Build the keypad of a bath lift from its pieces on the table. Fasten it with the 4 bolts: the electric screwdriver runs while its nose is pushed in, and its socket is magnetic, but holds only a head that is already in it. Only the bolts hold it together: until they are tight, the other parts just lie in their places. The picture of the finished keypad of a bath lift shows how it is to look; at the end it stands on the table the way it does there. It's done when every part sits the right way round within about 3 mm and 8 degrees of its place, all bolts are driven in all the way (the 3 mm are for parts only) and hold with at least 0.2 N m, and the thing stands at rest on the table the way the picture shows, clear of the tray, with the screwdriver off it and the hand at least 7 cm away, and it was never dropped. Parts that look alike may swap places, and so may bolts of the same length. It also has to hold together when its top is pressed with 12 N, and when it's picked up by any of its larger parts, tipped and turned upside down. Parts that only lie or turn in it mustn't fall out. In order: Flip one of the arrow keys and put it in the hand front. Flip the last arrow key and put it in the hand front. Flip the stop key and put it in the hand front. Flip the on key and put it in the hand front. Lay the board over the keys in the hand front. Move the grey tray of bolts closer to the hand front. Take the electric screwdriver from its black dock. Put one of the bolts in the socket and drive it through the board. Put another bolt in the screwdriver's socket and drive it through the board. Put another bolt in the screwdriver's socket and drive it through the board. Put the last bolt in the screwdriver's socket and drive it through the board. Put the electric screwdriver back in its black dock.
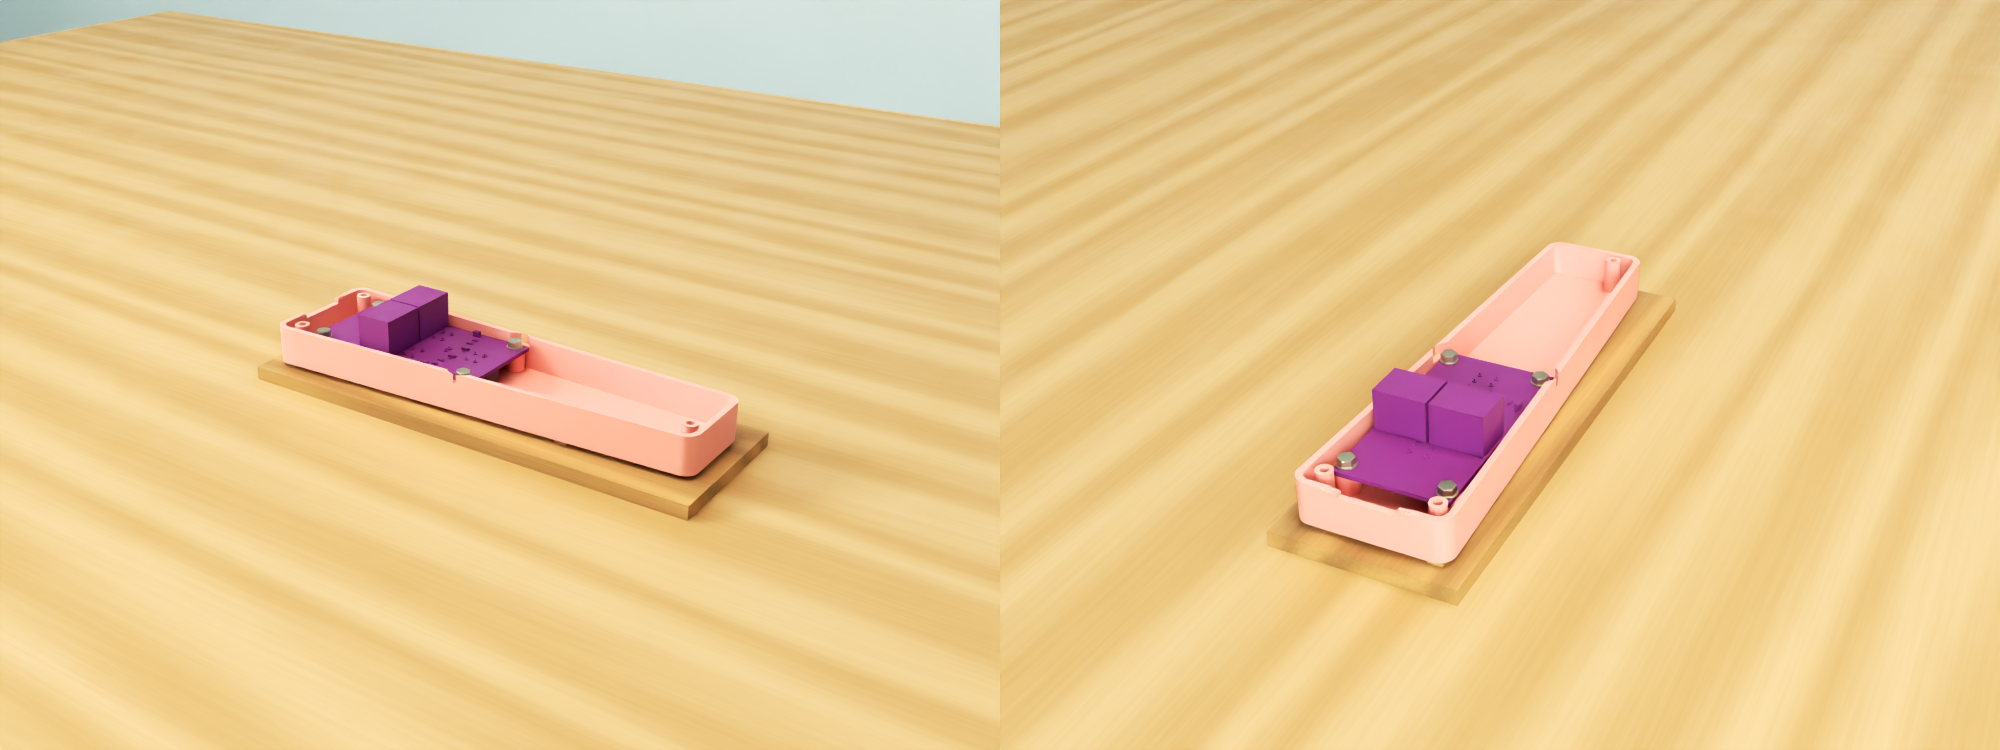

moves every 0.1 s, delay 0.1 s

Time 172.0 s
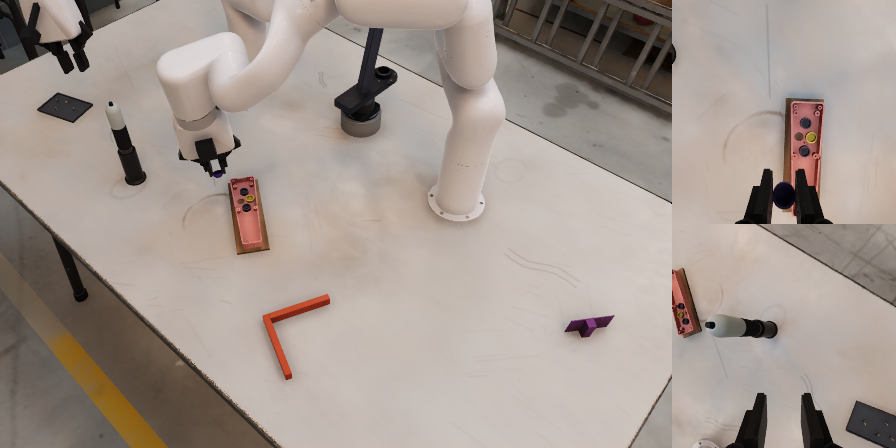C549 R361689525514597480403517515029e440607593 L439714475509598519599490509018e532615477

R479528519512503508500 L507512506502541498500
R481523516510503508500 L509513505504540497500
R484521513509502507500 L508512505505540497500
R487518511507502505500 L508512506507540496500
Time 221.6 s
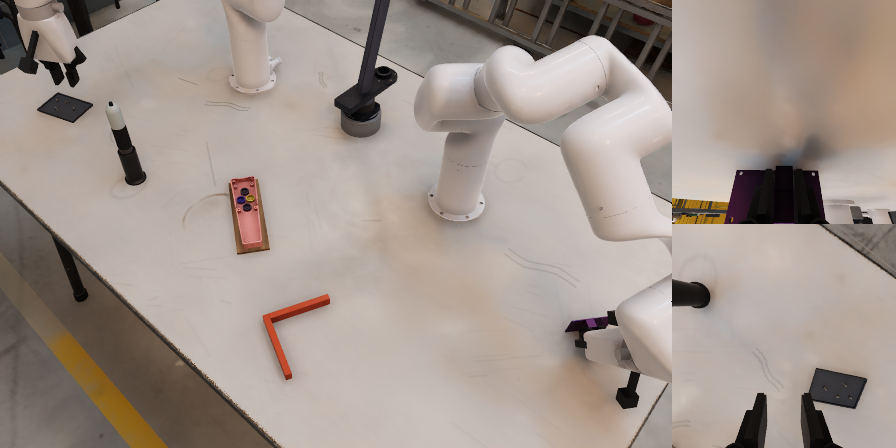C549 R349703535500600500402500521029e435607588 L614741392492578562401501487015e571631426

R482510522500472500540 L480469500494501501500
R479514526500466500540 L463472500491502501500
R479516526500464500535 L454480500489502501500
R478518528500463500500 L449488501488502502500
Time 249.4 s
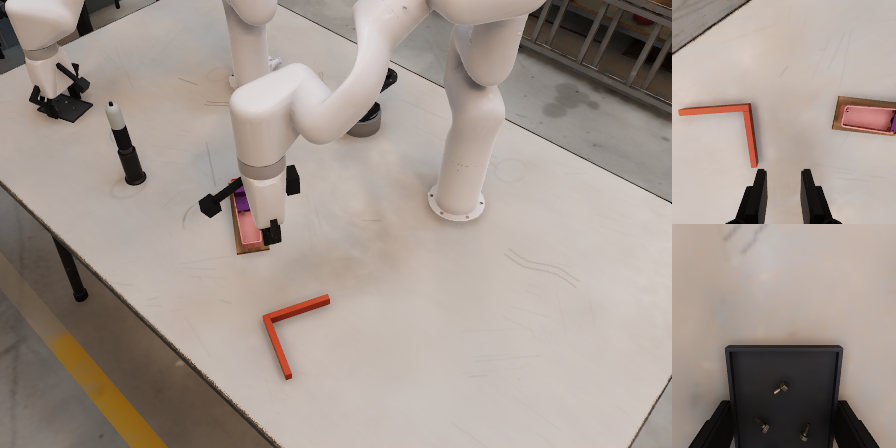C549 R326747565500600500458500409078e406619576 L468704424500600500470500596028e556608474

hold
hold
hold
hold
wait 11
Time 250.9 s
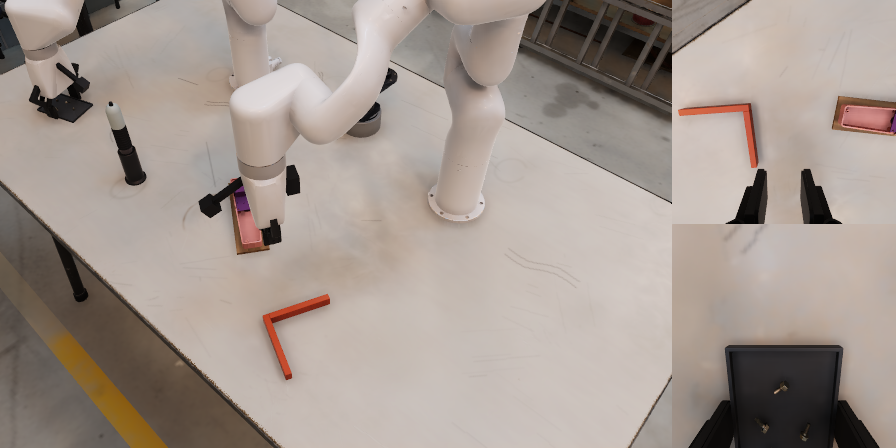C549 R326747565500600500458500409078e406619576 L468704424500600500470500596028e556608474

hold
hold
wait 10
R500493499 L505499495
R501482499 L513497488
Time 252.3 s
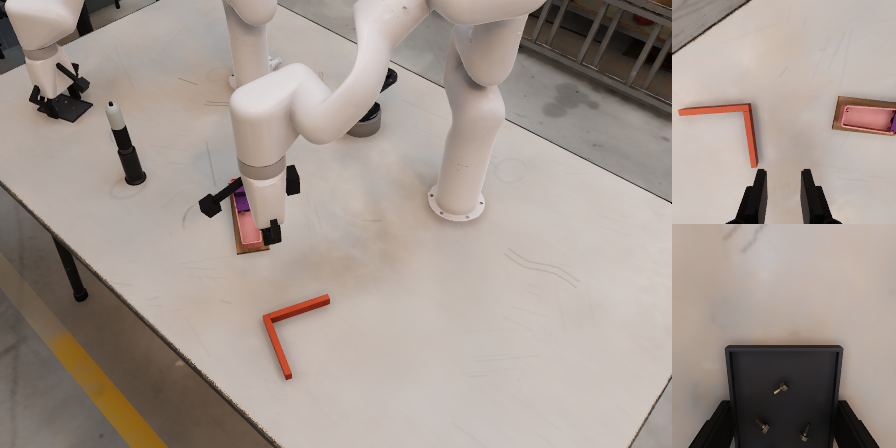C549 R326747565500600500458500409078e406619576 L469704424500600500471500596028e556608474

R505469498500501501500 L523494479
R511457495500502501500 L529493474
R525465491500503500500 L533494470
R535478488500504500500 L534495469
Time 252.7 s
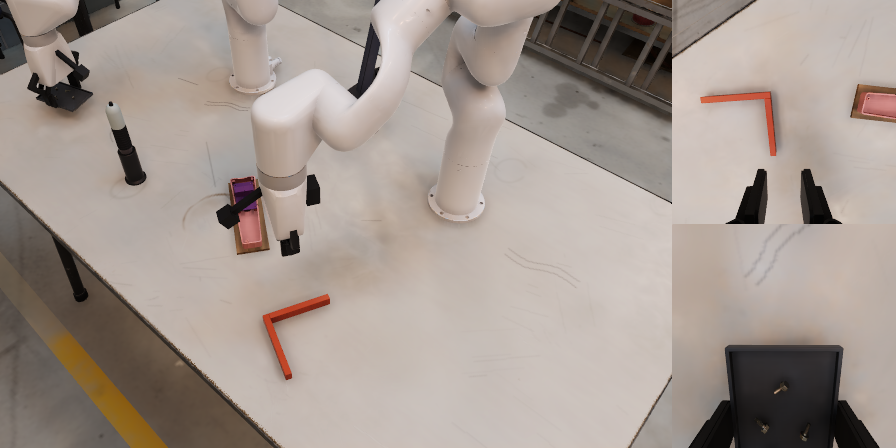C549 R331735563500600500456500410078e413615579 L478702414500600499471500596028e561607474

R539488487500505500500 L534497469
R540489485499505500500 L536499468
R539488485499505500500 L535500468
R541490486500505499500 L534500469
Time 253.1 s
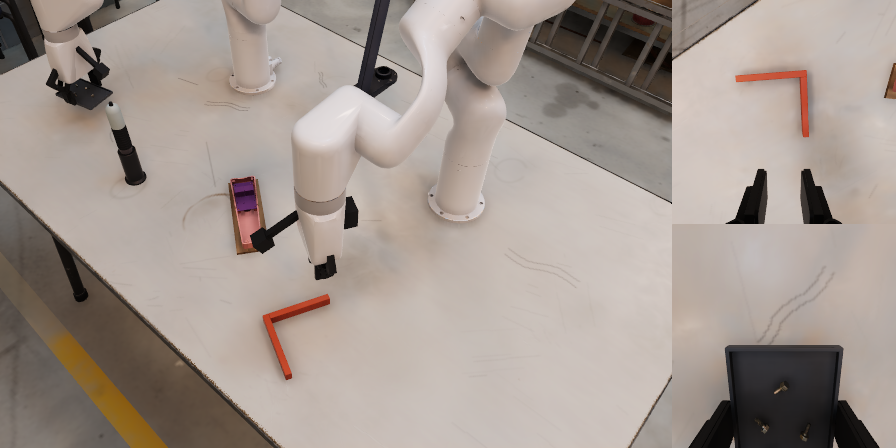C549 R347730558500600500449500414078e427609585 L493701401499600500471500596028e565607473

R541490485500505500500 L533503470
R541490485500505500500 L532505471
R540491485500504500500 L527505474
R540492483500504499500 L525505477
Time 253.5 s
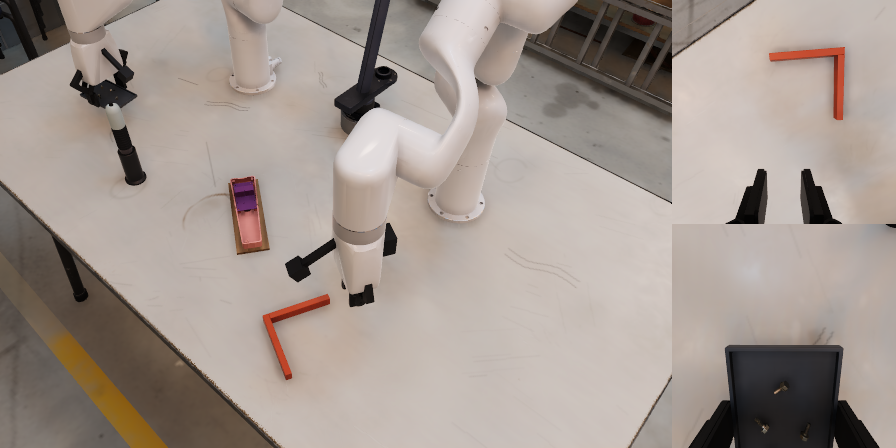C549 R365727551500600500443500418078e439607592 L506702389500600500471500596028e565607472

R538492483500505499500 L520504483
R538492482500505500500 L516504487
R538493481500505500500 L508502492
R539494480500505499500 L504501497
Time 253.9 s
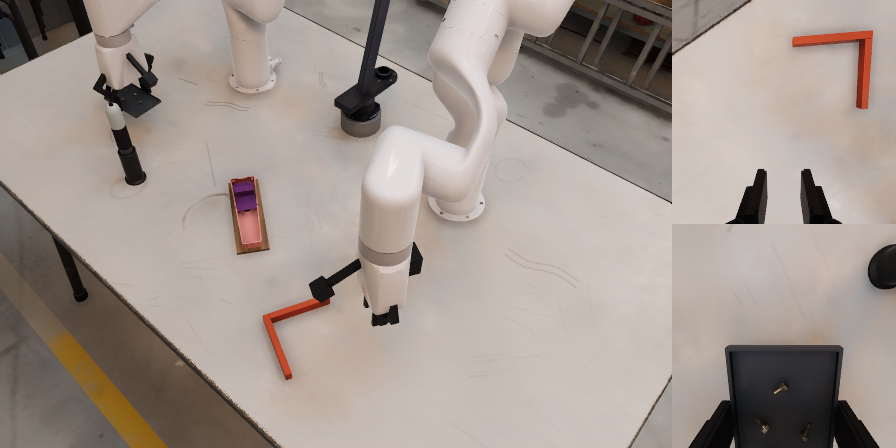C549 R381725544500600500437500422078e449607599 L514704382500600500471500596028e563607470

R538494480500505499500
R538493479500505500500
R537494478500505500500
R538495477499505500500
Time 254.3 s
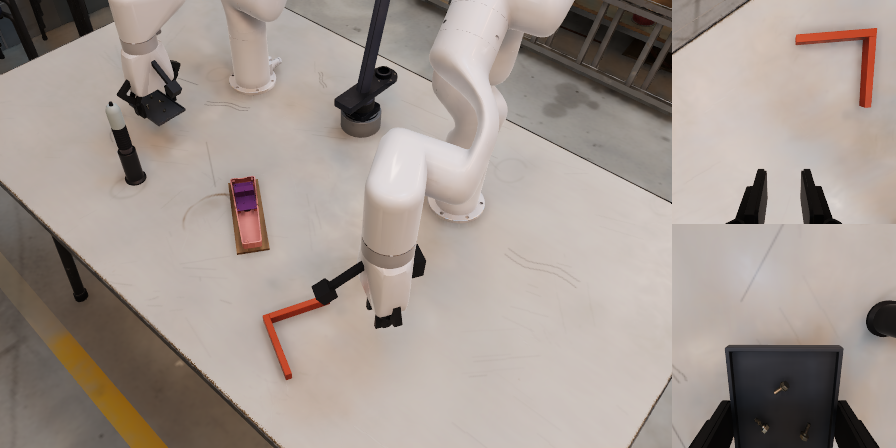C549 R397724535500600501431500428078e455608604 L515704381500600500470500596028e563607470

R537496478499505499500
R536495477500505500500
R535494475500505500500
R535495474500505500500
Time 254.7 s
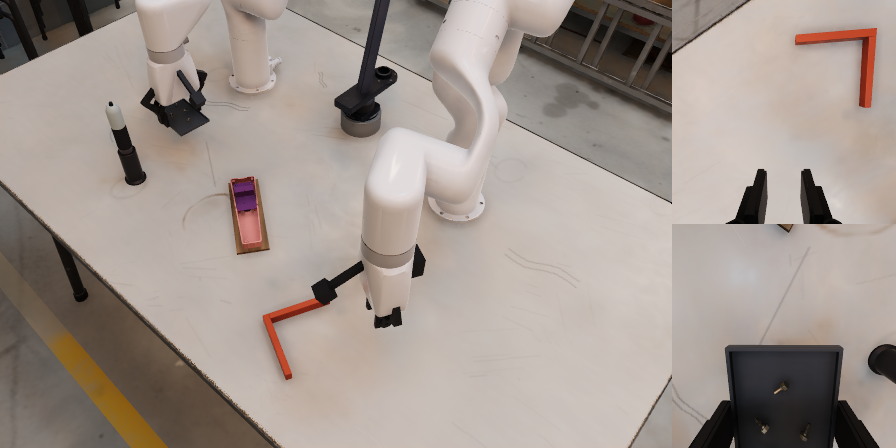C549 R412723526499600500426500433078e457609606 L514704381500600500471500596028e563607470

R535497474500505499500
R535497471499505499500
R533498472499505500500
R533499472500505500500
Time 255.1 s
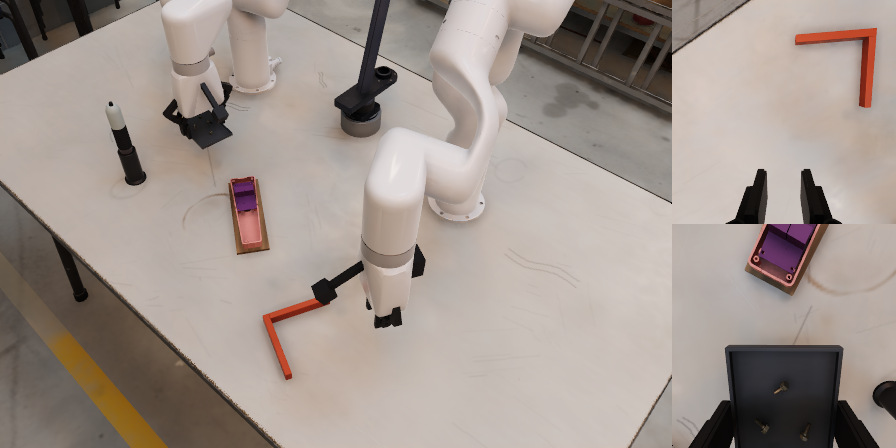C549 R427723514500600500421500439078e455608602 L514704381500600500470500596028e563607470

R533499470500505500500
R533500470500505499500
R532501469499505500500
R530500468499505500500
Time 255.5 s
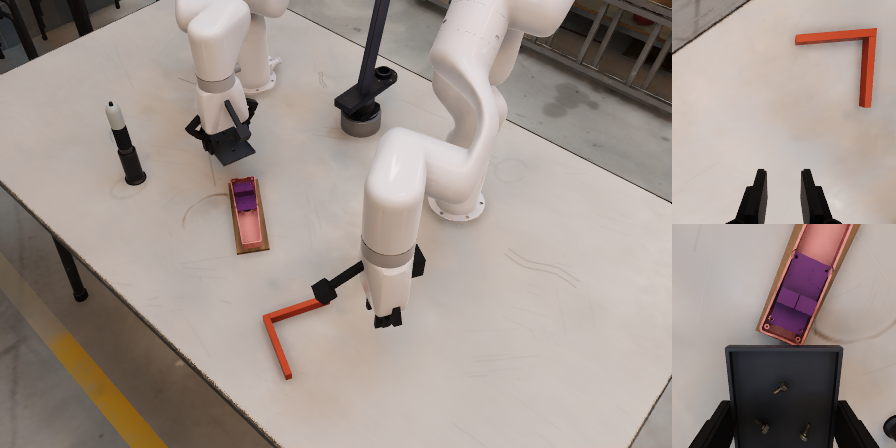C549 R441724502500600501416500446078e451607592 L514704381500600500470500596028e563607470

R530500469500504500500
R530499469500504500500
R530500468499505500500
R529500466499505500500
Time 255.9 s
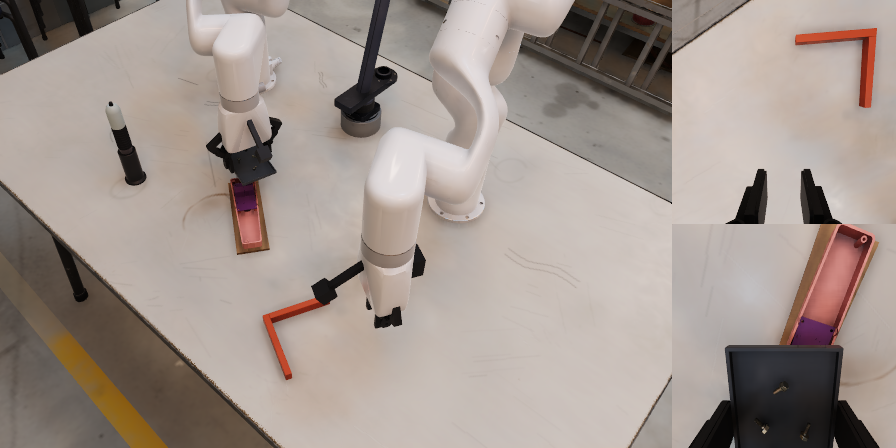C549 R453725489499600501412500452078e445608579 L514704381500600499470500596028e563607470

R528502465499505499500
R527502465499505499500
R525503465499505500500
R525503463499505500500
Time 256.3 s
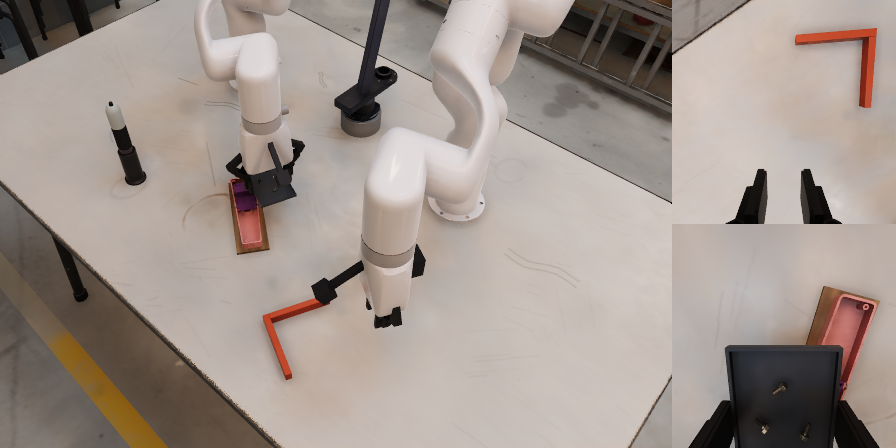C549 R465727475500600501409500459078e440612564 L515704381500600499470500596028e563607470

R526503463499505500500
R525502463499505500500
R526502463499505500500
R525503463499504500500
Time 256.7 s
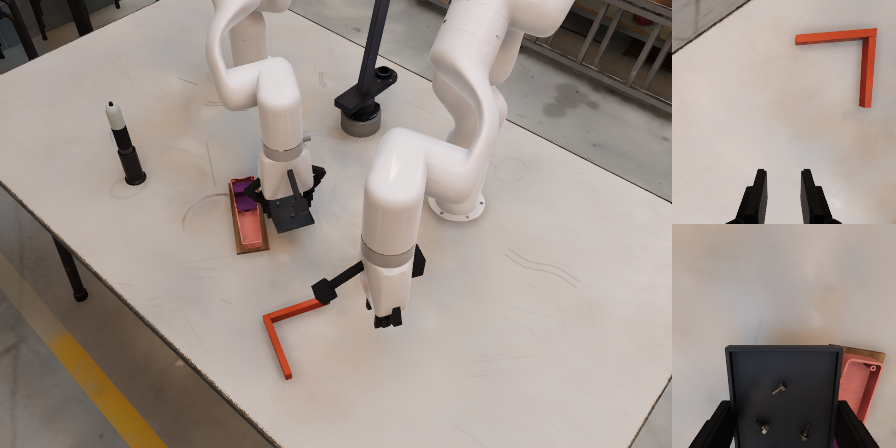C549 R475730459500600501406500466078e440621549 L515704381500600499470500596028e563607470

R523504464499504500500
R522506463499505500500
R519513470499504500500
R514522479499502499500
